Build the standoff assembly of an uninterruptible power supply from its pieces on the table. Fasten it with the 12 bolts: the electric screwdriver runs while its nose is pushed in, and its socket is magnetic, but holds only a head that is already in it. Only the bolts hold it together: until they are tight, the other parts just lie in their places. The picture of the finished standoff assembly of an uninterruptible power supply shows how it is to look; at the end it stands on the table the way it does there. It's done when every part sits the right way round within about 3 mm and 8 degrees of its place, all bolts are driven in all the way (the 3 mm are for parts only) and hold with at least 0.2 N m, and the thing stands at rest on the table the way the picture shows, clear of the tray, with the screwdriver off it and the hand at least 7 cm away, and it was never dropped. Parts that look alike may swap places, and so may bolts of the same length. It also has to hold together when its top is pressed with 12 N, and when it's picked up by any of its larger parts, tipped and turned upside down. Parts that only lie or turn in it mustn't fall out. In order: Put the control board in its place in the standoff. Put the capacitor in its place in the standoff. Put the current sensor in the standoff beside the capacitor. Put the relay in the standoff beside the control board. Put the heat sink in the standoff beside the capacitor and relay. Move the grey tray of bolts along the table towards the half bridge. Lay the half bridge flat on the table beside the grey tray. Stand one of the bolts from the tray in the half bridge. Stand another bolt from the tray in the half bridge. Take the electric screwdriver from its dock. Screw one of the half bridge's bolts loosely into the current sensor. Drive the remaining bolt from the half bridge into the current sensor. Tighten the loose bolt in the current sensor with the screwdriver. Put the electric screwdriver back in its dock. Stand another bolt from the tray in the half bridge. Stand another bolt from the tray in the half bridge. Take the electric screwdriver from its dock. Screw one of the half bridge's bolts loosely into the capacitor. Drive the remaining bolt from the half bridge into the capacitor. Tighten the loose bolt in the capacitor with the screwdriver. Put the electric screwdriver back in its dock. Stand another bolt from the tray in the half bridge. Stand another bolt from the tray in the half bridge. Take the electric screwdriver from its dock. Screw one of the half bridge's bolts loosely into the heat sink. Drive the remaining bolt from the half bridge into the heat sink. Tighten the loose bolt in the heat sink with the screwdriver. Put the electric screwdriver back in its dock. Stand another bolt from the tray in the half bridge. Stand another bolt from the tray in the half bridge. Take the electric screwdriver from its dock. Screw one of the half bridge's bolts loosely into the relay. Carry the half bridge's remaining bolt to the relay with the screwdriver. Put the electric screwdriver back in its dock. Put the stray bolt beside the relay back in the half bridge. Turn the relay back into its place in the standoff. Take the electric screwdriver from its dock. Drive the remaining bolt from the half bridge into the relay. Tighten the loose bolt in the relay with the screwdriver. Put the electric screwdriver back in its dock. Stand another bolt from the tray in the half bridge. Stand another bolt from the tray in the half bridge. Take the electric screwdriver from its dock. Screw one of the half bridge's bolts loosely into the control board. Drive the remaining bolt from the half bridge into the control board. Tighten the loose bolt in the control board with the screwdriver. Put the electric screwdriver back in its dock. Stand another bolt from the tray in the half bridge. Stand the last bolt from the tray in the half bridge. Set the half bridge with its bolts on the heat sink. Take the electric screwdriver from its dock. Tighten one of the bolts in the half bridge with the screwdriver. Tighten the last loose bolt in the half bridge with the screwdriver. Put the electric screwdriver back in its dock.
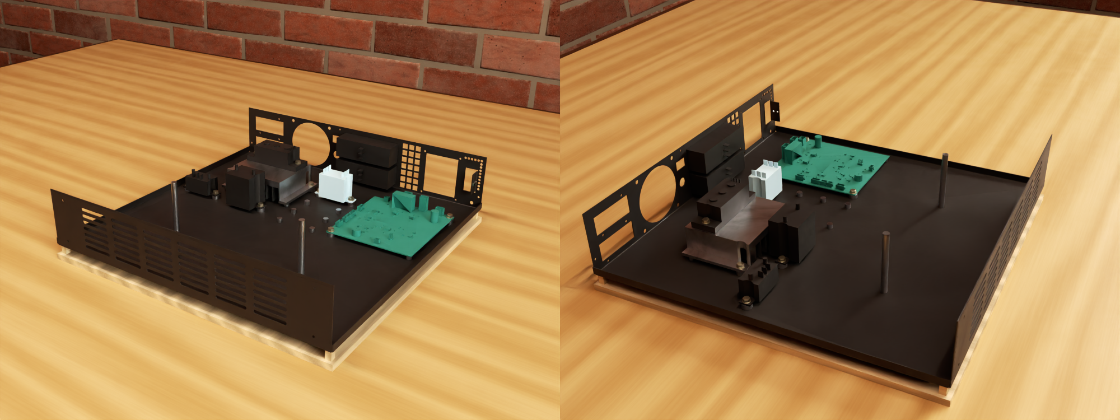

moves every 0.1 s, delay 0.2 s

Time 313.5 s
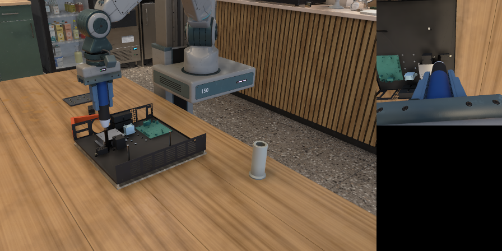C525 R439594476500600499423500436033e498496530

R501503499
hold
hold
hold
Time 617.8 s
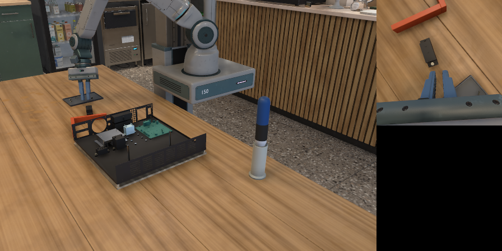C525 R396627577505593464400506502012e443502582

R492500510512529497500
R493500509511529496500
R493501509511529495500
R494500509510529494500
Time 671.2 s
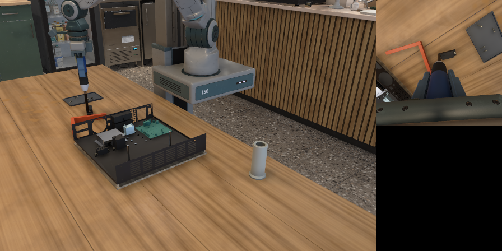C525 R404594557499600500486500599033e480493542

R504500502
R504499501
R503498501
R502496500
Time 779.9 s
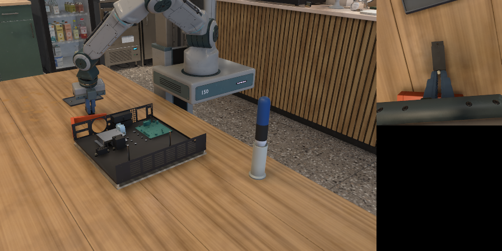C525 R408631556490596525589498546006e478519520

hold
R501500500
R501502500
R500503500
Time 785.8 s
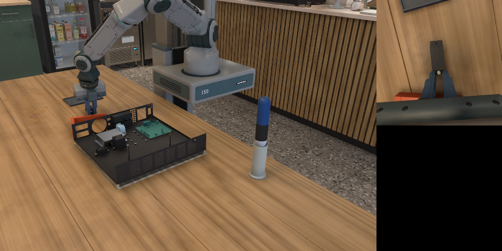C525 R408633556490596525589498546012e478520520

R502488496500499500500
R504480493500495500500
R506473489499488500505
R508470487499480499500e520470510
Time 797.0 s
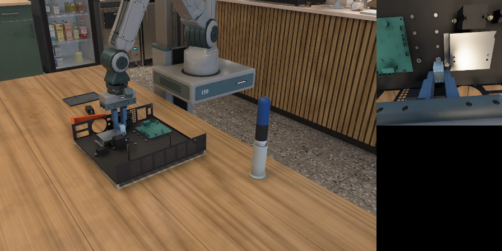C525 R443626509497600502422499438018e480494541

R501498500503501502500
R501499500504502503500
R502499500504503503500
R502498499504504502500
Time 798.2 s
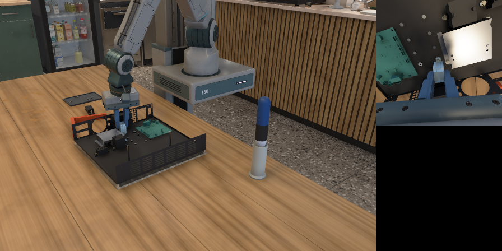C525 R445625510493599513408499460018e490496533

R503500501500513500500
R503500501500513499500
R503500501500513500500
R503500500501513500500
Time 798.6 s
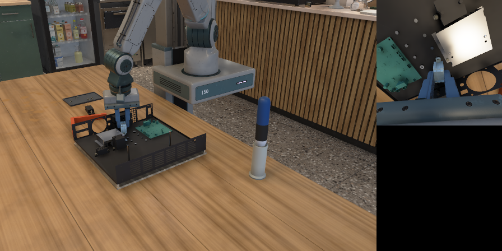C525 R446625510496599514402499478018e491496532

R503499500501513500500
R503499500500513500500
R503499500500513500500
R504500500500513500500
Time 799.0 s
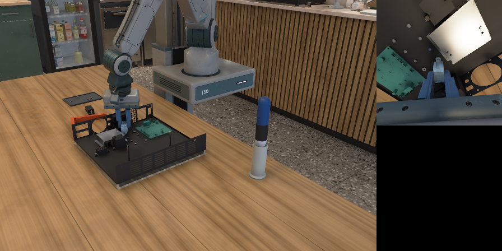C525 R447625511499599515400500497018e492497531

R503500500500513500500
R503500500500513500500e505502496
R503500500500513500500
R503500499500514500500
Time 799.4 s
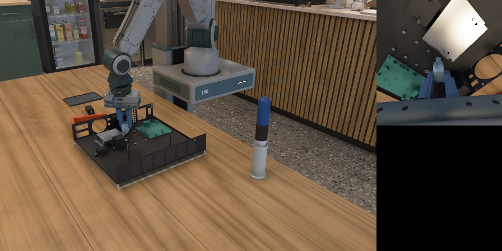C525 R448625511502599515401499515018e493497530

R503500499500513500500
R503500499500513500500
R503500499500513500500
R503500499500513499500
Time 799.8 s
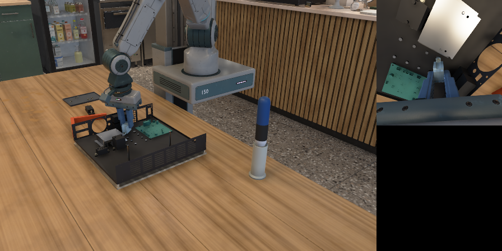C525 R449625510504599514406499534018e495498529

R502500499500513499500
R503500499500513500500
R503500499500513500500
R503500499501514500500
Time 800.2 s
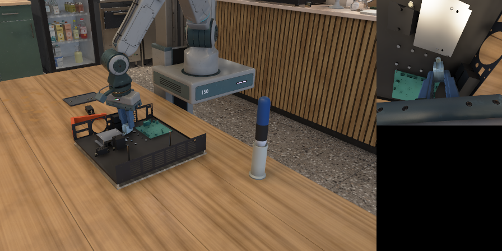C525 R450625510508599513414500551018e495499528

R503500499501514500500
R503500498500513500500
R502500498500513500500
R502500498500513500500
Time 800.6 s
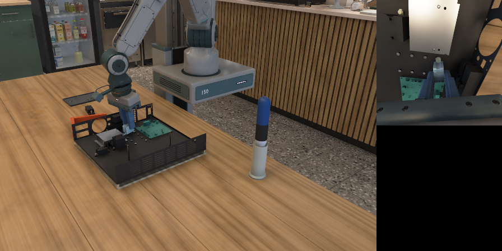C525 R452625509510599512425499566018e496499528

R502500498500511500500
R501500499500508500500
R501500500500505500500
hold
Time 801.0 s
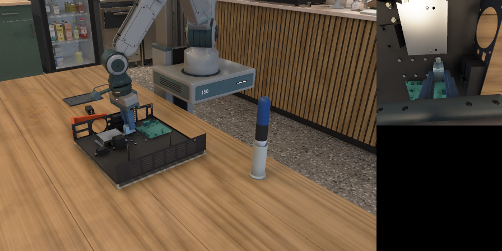C525 R452625509511599510436499577018e497500527

hold
hold
hold
hold
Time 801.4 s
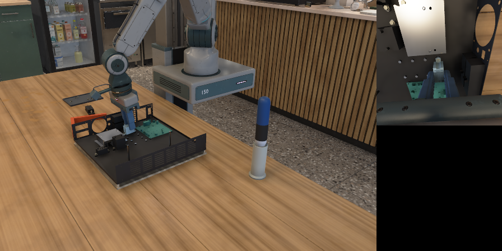C525 R453625509511599509440499580018e497500527

hold
hold
hold
hold
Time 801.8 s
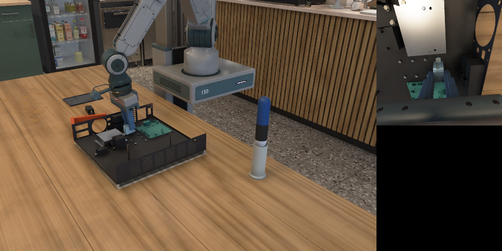C525 R453625509511599509440499580018e497500527

hold
hold
hold
hold
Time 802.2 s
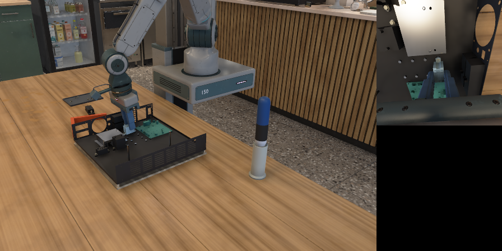C525 R453625509511599509440499580018e497500527

hold
hold
hold
hold
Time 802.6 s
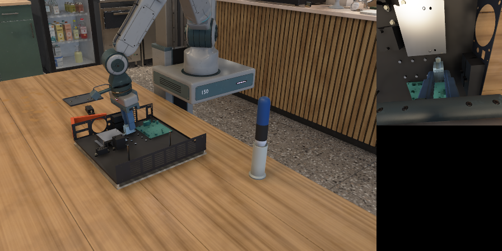C525 R453625509511599509440499580018e497500527

hold
hold
hold
hold
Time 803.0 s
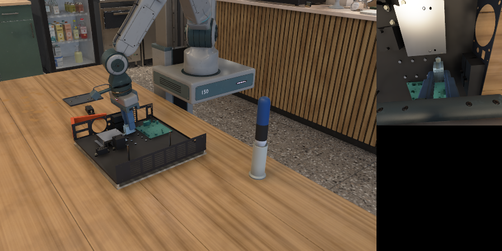C525 R453625509511599509440499580018e497500527

hold
hold
hold
hold
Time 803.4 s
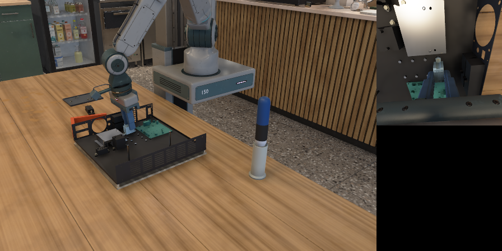C525 R453625509511599509440499580018e497500527

hold
hold
hold
hold
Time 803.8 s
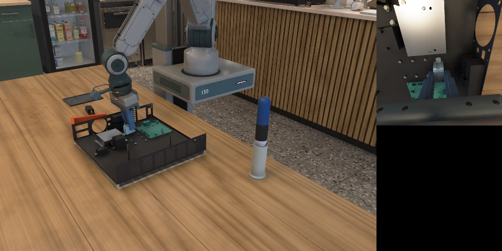C525 R453625509511599509440499580018e497500527

hold
hold
hold
hold
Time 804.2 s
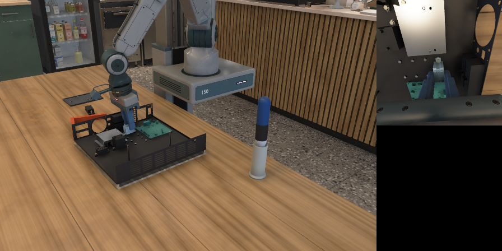C525 R453625509511599509440499580018e497500527

hold
hold
hold
hold
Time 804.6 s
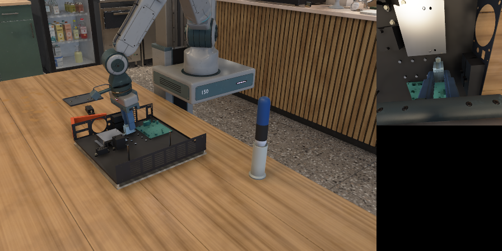C525 R453625509511599509440499580018e497500527

R501500500
R501500500500501501500
R501501500499501501500
R500501500498500502500
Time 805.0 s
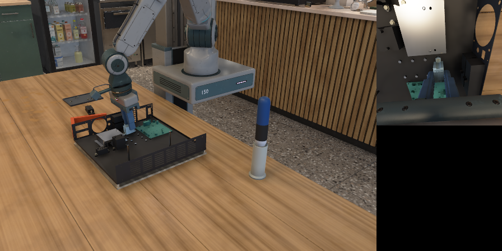C525 R453625509511599509440499580018e497500527

R500501500498500502500
R501501500499500502500
R501501500499500502500
R500501500499500502500
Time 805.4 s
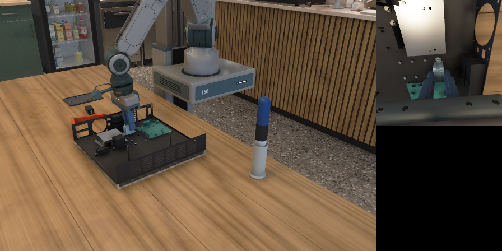C525 R453626509509599507440499580018e497499528

hold
hold
R500501500499500500500
hold
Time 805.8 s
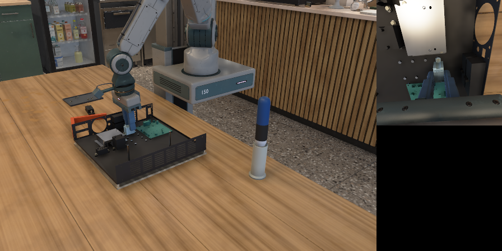C525 R453626509507600506440499580018e498498528

hold
hold
hold
hold
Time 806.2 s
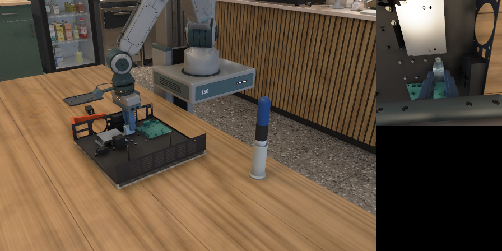C525 R453626509507600505440500580018e498498528

hold
R500500500
R501500501500500500514
R501500500500500500506
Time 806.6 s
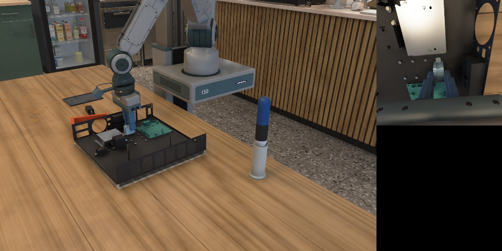C525 R453626509507600505440500580018e498498528

R500499500500500500496
R499499500500500500497
hold
R500500500
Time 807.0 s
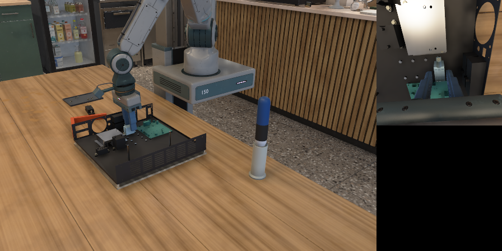C525 R453626509507600505440500580027e498498528

hold
hold
hold
hold
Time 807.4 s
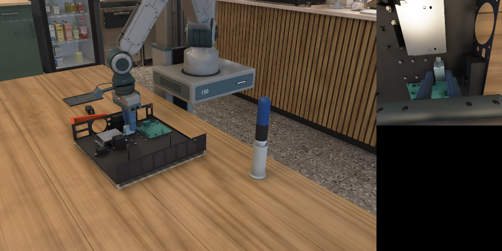C525 R453626509507600505440500580024e498498528

hold
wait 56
R500497500
R501492500
R502483499
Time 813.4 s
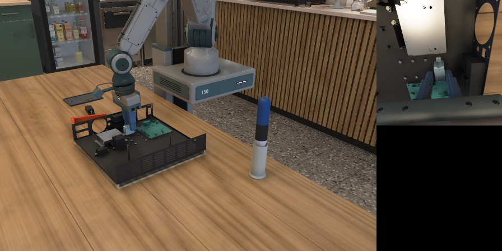C525 R453626509507600505440500580024e498498528

R504473498500500500503
R508463495500499501500
R515456492500498501505
R520452489500497500500
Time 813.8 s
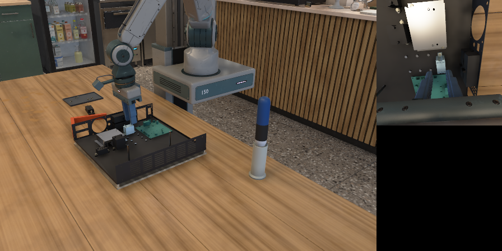C525 R454617508506600505440500580027e501494531

R521450488500497500500
R520450487500497500500
R521450487500497500505
R521452487500497500500
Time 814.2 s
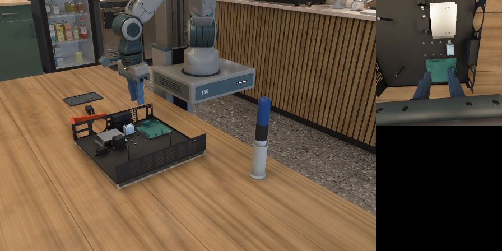C525 R462598504505600505437500578030e510484542

R522454488500497500500e515487524
R524459485500497501500
R528465482499496501505
R534476478499495500500
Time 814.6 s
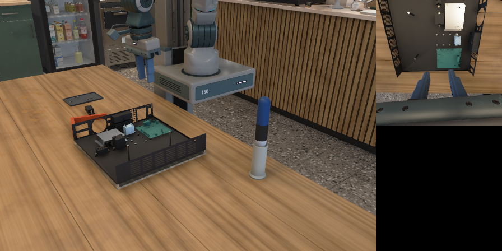C525 R470578498505600505434500575035e517478553

R540485476499494500500
R546493473500494501500
R549498472499494501504
R550501471499494500500
